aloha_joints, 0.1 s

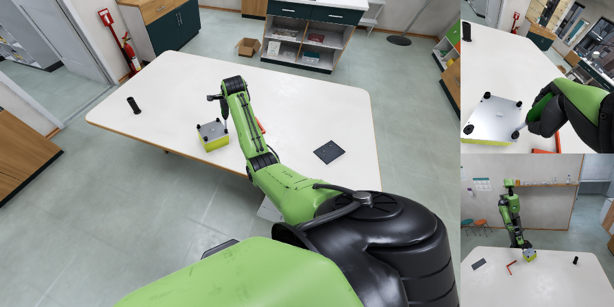R joints 38 7 80 -82 12, 673 -226 975, 1 2 -100, 97 -24 1, 28, tips 15 23 124, 23 66 125, 6 67 126, -10 43 56. Torso joints 762. Base. Head -22 56. Camera 114 -26 1505, 52 -21 -83, -38 -93 0
[0.671, 0.122, 1.395, -1.424, 0.204, 0.29, 0.015, 0.023, 0.124, 0.023, 0.066, 0.125, 0.006, 0.067, 0.126, -0.010, 0.043, 0.056, 0.762, 0.000, 0.000, 0.000, -0.385, 0.977]

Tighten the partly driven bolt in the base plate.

[0.668, 0.122, 1.384, -1.414, 0.204, 0.13, 0.019, 0.056, 0.112, 0.021, 0.050, 0.120, 0.005, 0.052, 0.120, -0.010, 0.043, 0.056, 0.762, 0.000, 0.000, 0.000, -0.385, 0.975]
